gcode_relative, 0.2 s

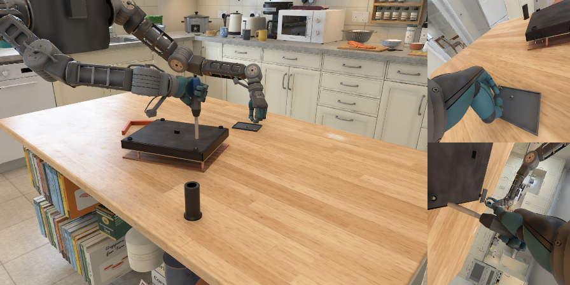R 741 59 234, 72 62 -32, -66 75 -3, 0, tips 65 96 78, 21 33 76, 5 29 62, -11 31 64. L 605 468 22, -5 -13 -99, -87 50 -2, 2, tips 18 -34 106, 18 -59 108, 6 -43 74, -10 -40 66. Base. Camera 1432 -708 521, -62 69 -38, 75 67 -1

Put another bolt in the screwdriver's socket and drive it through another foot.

T2 G91 G1 X-2.2 Y-3.4 Z-2.7 A0.0 B0.0 C0.0 S1.7
